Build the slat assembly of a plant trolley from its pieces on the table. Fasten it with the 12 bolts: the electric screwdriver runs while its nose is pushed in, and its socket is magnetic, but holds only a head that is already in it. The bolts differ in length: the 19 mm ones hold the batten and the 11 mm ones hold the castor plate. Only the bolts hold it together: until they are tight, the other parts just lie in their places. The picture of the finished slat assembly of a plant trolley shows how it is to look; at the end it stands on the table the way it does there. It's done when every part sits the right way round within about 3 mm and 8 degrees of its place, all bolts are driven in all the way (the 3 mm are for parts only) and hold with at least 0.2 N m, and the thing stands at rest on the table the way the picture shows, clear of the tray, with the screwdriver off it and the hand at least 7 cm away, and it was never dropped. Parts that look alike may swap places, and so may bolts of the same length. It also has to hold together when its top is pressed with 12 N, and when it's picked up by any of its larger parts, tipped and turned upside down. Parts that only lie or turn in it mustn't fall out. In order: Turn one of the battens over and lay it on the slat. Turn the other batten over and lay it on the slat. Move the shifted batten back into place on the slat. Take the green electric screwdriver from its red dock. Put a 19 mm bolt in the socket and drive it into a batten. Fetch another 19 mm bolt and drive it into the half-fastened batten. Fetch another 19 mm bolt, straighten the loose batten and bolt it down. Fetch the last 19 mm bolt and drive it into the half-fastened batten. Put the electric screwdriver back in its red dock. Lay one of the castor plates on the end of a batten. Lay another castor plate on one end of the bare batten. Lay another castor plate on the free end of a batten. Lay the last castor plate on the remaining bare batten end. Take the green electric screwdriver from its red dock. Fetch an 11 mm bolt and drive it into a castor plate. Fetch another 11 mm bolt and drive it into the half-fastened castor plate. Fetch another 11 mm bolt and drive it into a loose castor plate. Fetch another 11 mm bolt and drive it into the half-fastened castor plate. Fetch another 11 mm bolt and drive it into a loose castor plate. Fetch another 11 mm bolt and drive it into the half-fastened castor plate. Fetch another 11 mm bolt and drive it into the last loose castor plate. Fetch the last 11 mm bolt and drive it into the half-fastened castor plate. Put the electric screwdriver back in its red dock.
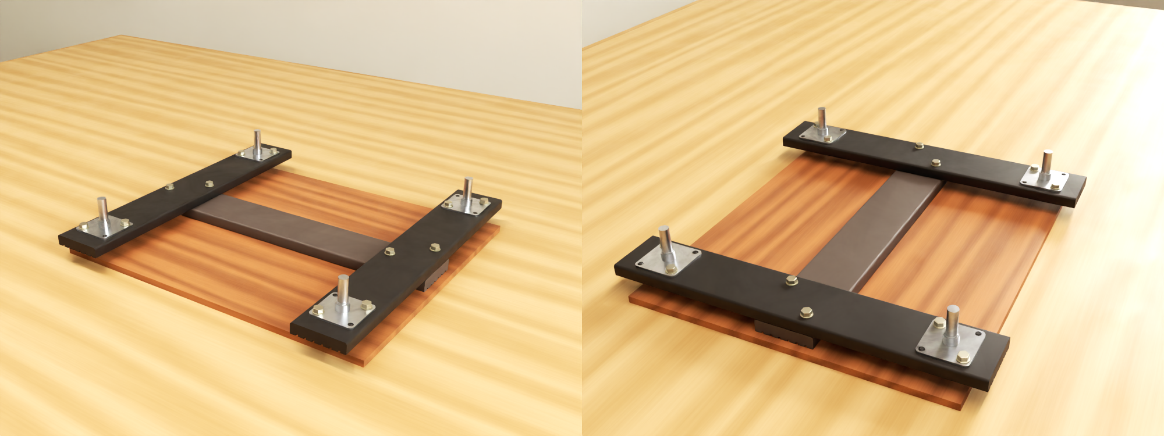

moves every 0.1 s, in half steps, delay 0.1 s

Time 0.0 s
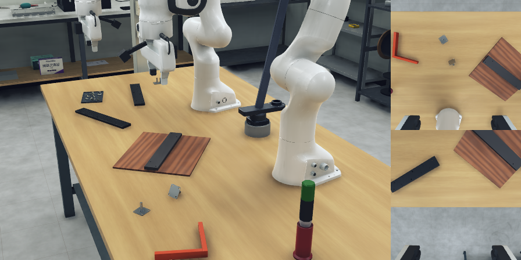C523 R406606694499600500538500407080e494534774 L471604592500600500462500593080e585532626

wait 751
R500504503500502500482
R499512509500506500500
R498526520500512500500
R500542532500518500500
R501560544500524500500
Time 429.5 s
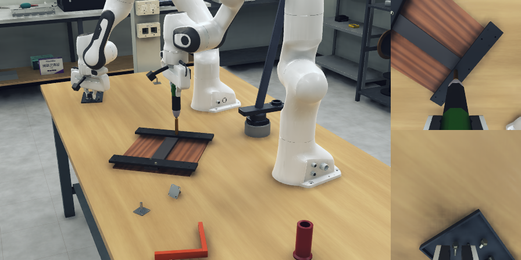C523 R377691807499600500413499549013e451556788 L479650693497600498462501593030e558535633

hold
L503510500
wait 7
R500504500500502500500
R500512500500506500500
R502516501501508498500
hold
R500502500500502500500
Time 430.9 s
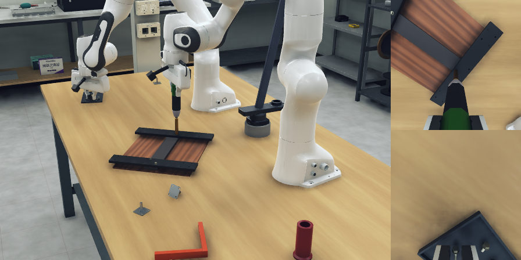C523 R377693807499600500414499552013e450557787 L479650693497600498462500593030e558535633

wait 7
R500502500
hold
R502504501
hold
R500504500
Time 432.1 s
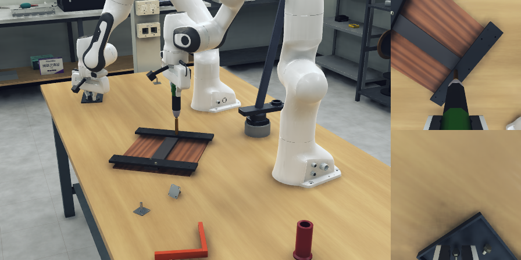C523 R377694808499600500415499552013e450557787 L479650693497600498462500593030e558535633

hold
hold
R500500500500500500497
hold
hold
hold
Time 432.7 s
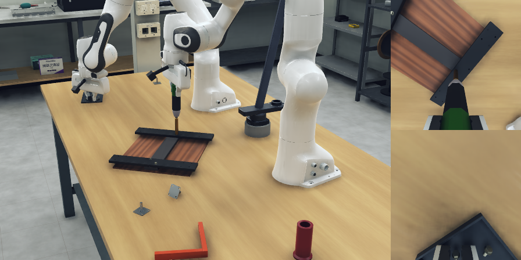C523 R377695808500600500415499552013e449558787 L479650693497600498462500593030e558535633

R500500500500500500497
hold
hold
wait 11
R500496500
R500488500
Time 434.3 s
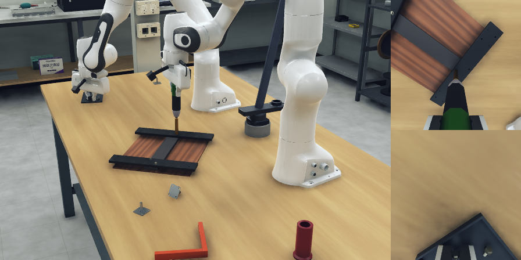C523 R377695808500600500415500552009e449558787 L479650693497600498462501593030e558535633

R500480510
R500484532
R497492549
R498500552
R499504540
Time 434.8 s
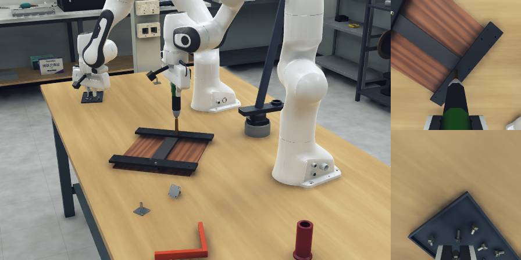C523 R377691815500600500415499552009e451556789 L479650693497600498462500593030e558535633

R501512523
R500514507
R499510502
R499504502
hold
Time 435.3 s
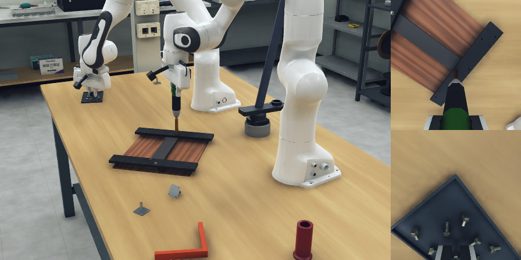C523 R377694819500600500415500552009e449558792 L479650693497600498462501593030e558535633

R500504500
hold
hold
R500500500
R500502500 L501512498
hold
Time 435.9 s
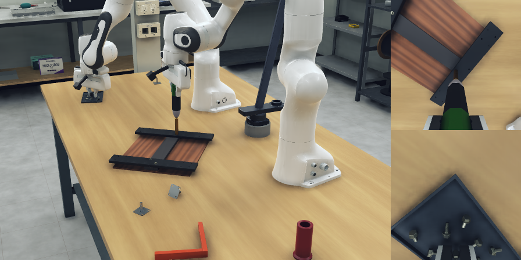C523 R377694819500600500415499552009e449558792 L479650693497600498462500593030e558535633

R500502500500500500504
L503510500
R500496500
R500490500
R502486504500500500497
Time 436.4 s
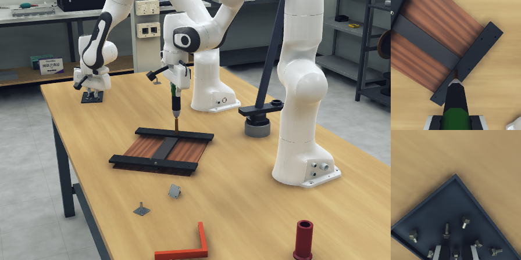C523 R377694819500600500415499552013e449558792 L479650693497600498462501593030e558535633

R510486514
R516490523
R514494522
R510500514
R503500507
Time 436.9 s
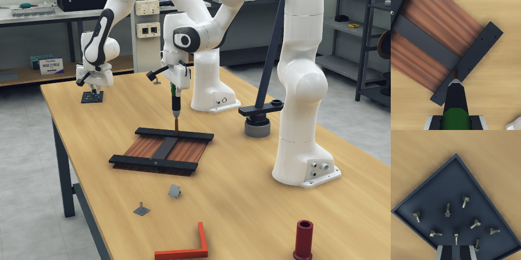C523 R379691823500600500415499552009e451556793 L479650693497600498462500593030e558535633

hold
hold
hold
R500500500
hold
hold
L503512500
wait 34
R500506500
R500516500500498500500
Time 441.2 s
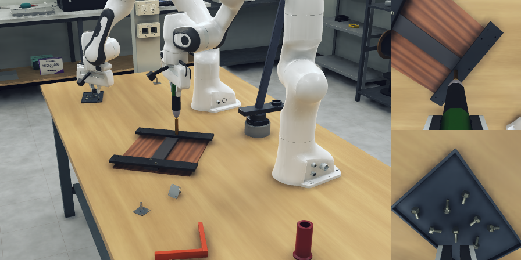C523 R379691824500600500415499552009e451556794 L479650693497600498462501593030e558535633

R500524500500496500500
R500516500
hold
hold
hold
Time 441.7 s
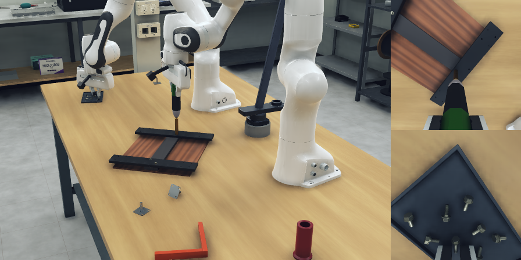C523 R379695824500600500414499551009e449558794 L479650693497600498462501593030e558535633

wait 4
R500502500
hold
R500504500
hold
hold
R500502500
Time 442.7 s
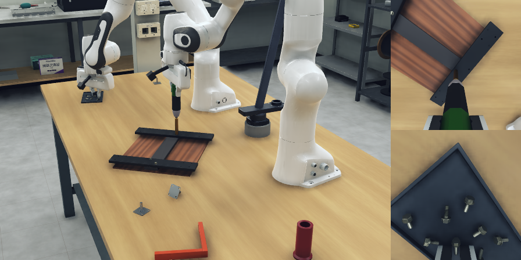C523 R380695824500600500414499551009e449559794 L479650693497600498462501593030e558535633

hold
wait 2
R500502500500500500497
hold
hold
R500500500500500500497
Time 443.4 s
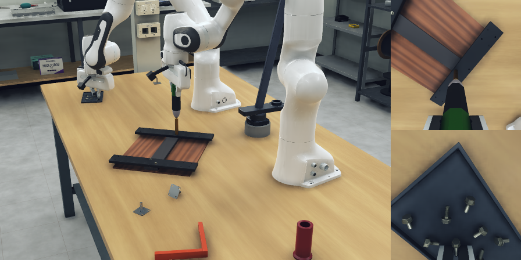C523 R380696824499600500414499551004e449559794 L479650693497600498462501593030e558535633

hold
hold
R500502500500500500504
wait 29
R500500500 L501510498
R500490500 L503500500
R499478502 L503488500
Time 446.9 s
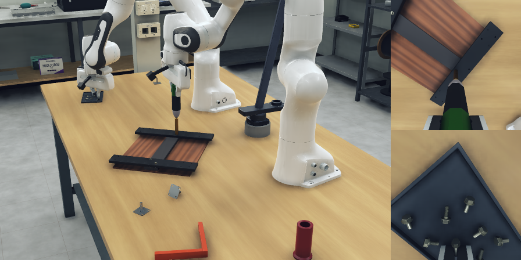C523 R380696824500600500414500551003e449559794 L479650693497600498462500593030e558535633

R499456502 L503464500
R500438500 L497438500
R504426483494498501500 L475420504
R516432463486494502500 L451420507
R526452435477486506500 L430426509
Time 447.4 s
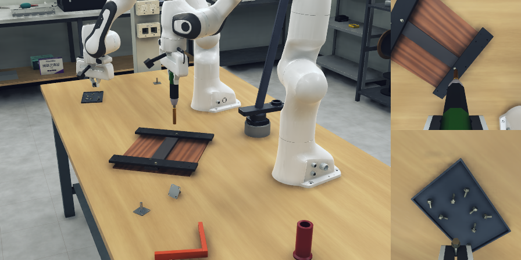C523 R381681822499600497413500550003e456551793 L476637693497600498462500593030e566533633

R535472412468482507500 L418430513
R540484398464482509500 L412434511
R539482395462482512500 L410434513
R539484395464482514500 L412434514503500500500
R539484395464482514500 L412434517
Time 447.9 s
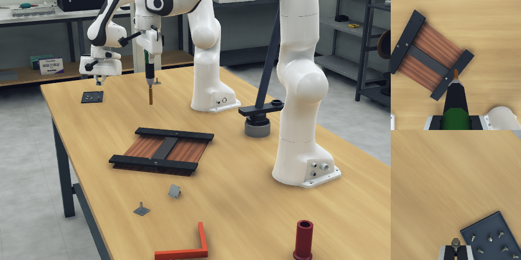C523 R390674797492594468406503534003e469542793 L453618697497600498462501593030e552536631

R541482397463482511500 L412436514
R541480399463482511500 L416440512e433536512
R542482398461480510500 L434468510
R543484396463480508500 L459500510
R542484398462480505500 L481520506
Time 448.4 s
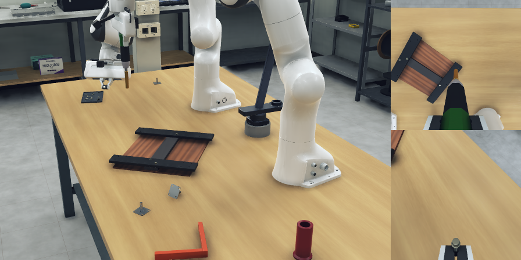C523 R402670770490578438401501517003e477538790 L433606700498600499462500593030e534545632

R542482398462480505500 L493520503
R544482399462480502500 L499512502
R542482398461480500500
R543482401461478497500
R544482399460476494500
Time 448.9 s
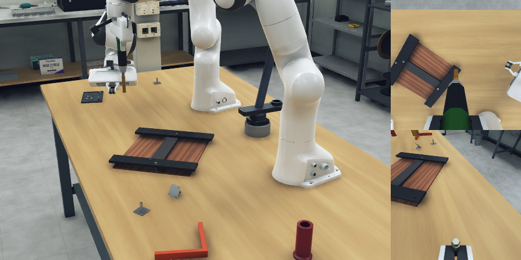C523 R413665742503552415400501498003e477538788 L431609700497600499462500593030e531546633

R544482399461476492500
R544482399460476491500
R543480401460478491500
R543480403461478492500
R540482411463480494500
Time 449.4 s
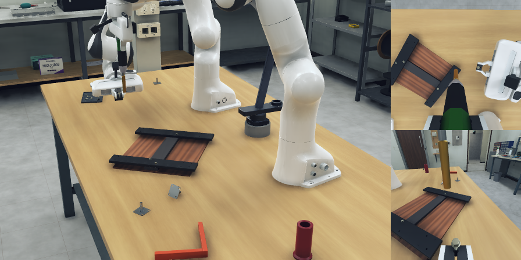C523 R425660715525519405403502475003e466544786 L431609700497600499462500593030e531546633

R534486424467482494500
R525490444477488494500
R514494466486492495500
R506498485
R502500494497500500500
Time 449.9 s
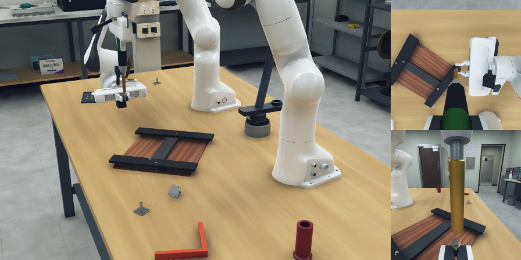C523 R432657700538498407407500462003e456552783 L431609700497600499462500593030e531546633

hold
hold
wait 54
L503504500
L504512498
L502512497
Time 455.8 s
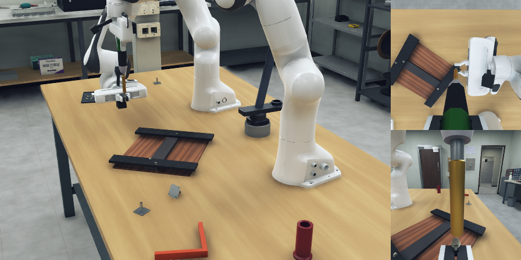C523 R432657700537497407407499463003e455552783 L431610700497600499462500593030e531546633

L501508498
L500504500
L500504500
R500498500 L499504502
L499502504
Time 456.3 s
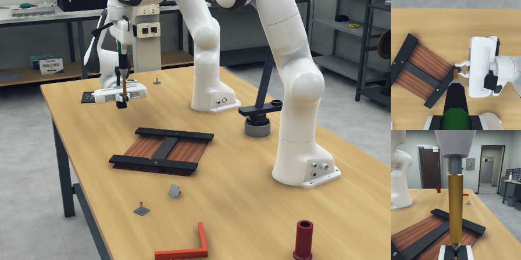C523 R432657700537497407407499463003e455552783 L431612700497600499462500593030e531546632

L499502504
L499502504
hold
hold
hold
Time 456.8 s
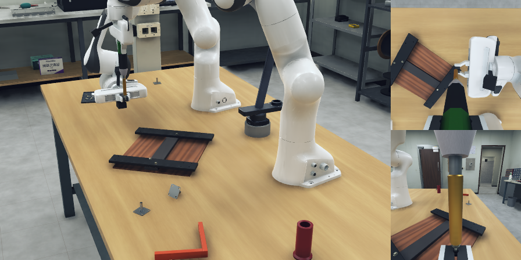C523 R432657700537497407407499463003e455552783 L431612701497600499462500593030e530547633

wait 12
R500498500504500501500 L500504500
R499498502509500504500
R499498502513500506500 L501504498
R499498502515500506500 L501506498
R497498500515500506500 L501508498
R497498500511500505500 L501510498
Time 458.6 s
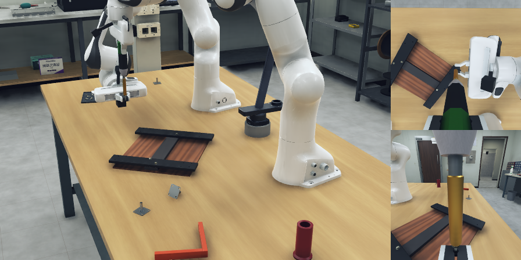C523 R432657700537507407407500463003e459549782 L431612701497600499462500593030e531546633

L501510498
R500498500502500501500 L500512500
L500512500
L500512500
hold
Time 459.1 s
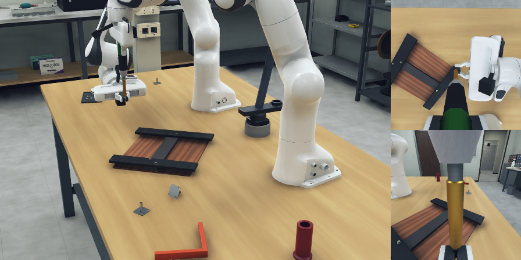C523 R431657700537513408407499463003e462547781 L431614701497600499462500593030e531547633

L500506500
L502500501
L502496501
hold
hold
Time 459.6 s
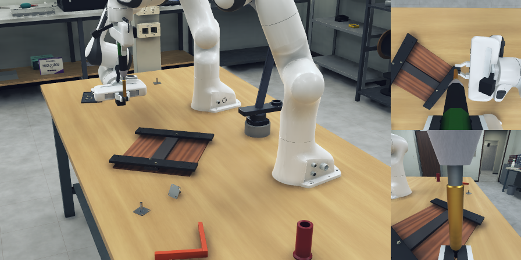C523 R431657700537512408407499463003e462547781 L431613701497600499462500593030e531547633

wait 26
R500500500500500500515
R500500500500500500513
hold
R500498500
hold
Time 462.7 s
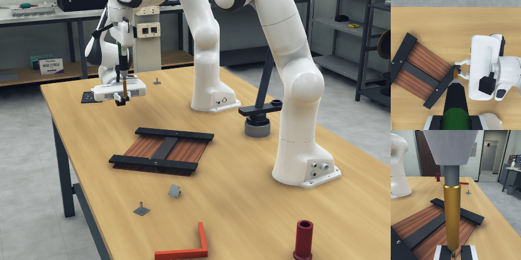C523 R431657700537513408407499463016e462547781 L432614701498600499462500593030e530547633

hold
R499498504 L500496500
R494498515 L500488500
R487496532502500501500 L503484500
R478496548502498504500 L507484500
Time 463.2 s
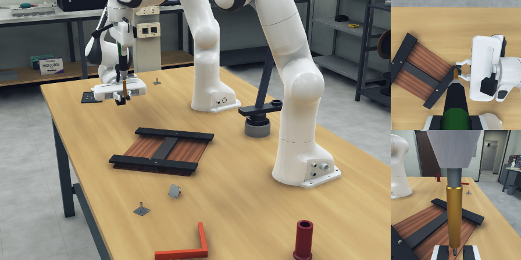C523 R431657702537513408407499463016e462546782 L431613701498600499462500593030e531547633

R469496551507496517500 L522496501
R462500540514494539500 L545516502
R460500523521488554500 L568534501
R462504515525484559500 L582548501
R462502512526480560500 L589552502
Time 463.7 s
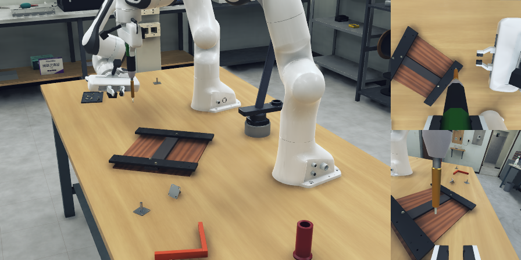C523 R422656713536531412412480457016e468543783 L441616701497600499462499593030e538542632

R462502512529476559500 L592552501
R459502513530472558500 L590550500
R461502514530468555500 L590552500
R461502514529466552500 L579552502
R460502511532464549500 L556550500
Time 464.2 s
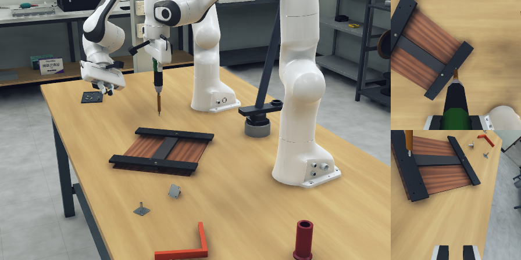C523 R412657717528568432445454431016e477539779 L465630701497600500462499593030e554536633

R462502512533460547500 L533544501
R461502514535458544500 L516534501
R458502515536456540500 L506520502
R459502513536454535500 L500508500
R461500514537452531500
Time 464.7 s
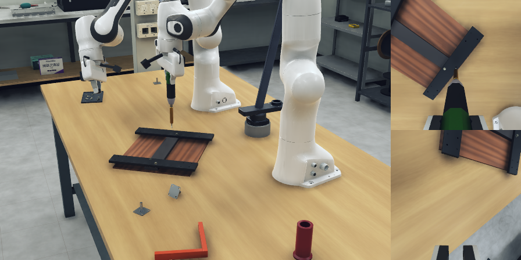C523 R401657721515593465495466406016e479538777 L474641701497600499462500593030e555535634

R464500514537454528500
R469502510532460520500
R478502507522472513500
R488500504514484508500
hold
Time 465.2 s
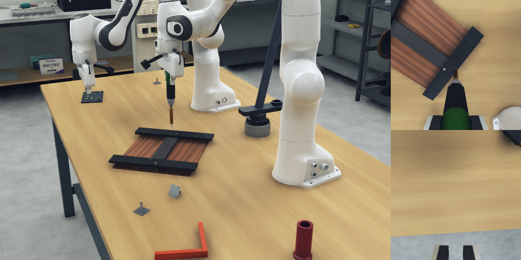C523 R392657724501600498535497406016e476540774 L474642701497600499462500593030e555535634

hold
hold
R500500500
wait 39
L500504497
L500510497503500500500
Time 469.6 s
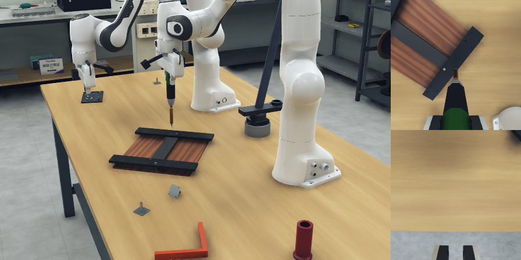C523 R392657724500600500538500407016e476540774 L473642701497600499462500593030e555535634

L500512497
L500506497
hold
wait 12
L500498503
L501498506497500500500
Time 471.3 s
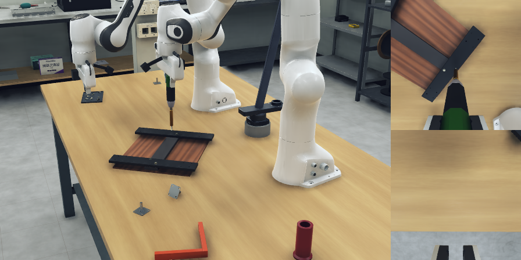C523 R392657724500600500538500407016e476540774 L473644701498600500462499593030e554536633

hold
hold
hold
hold
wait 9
L500502500
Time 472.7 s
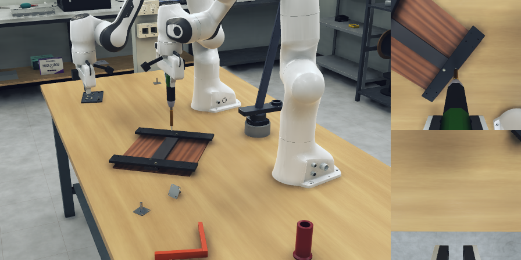C523 R392657724500600500538500407016e476540774 L474644701497600499462500593030e554536634

L500508500
L500512500
L500512500
L500512500
L500512500
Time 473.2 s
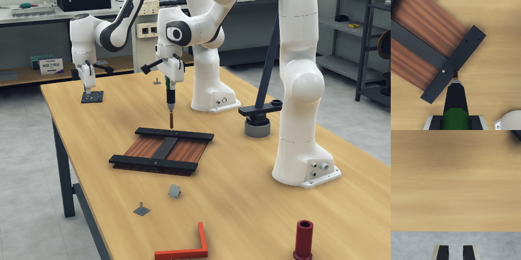C523 R392657724500600500538500407016e476540774 L473647701497600499462500593030e552536634

L500512500
L500510500
hold
L501508498
hold
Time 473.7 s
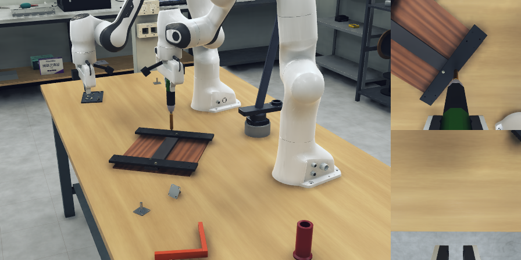C523 R392657724500600500538500407016e476540774 L473648702498600499462500593030e550537634

L501510498
hold
hold
hold
hold
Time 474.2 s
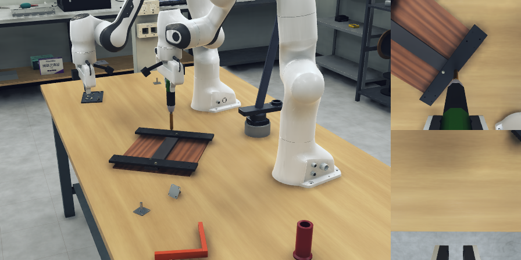C523 R392657724500600500538500407016e476540774 L473648701498600499462500593030e550537634

hold
hold
hold
L501510498
hold
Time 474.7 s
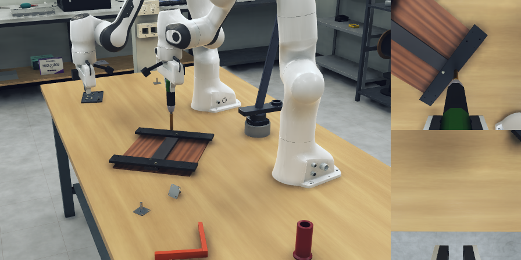C523 R392657724500600500538500407016e476540774 L473649701498600499462500593030e550537634

hold
hold
hold
L503510500
hold
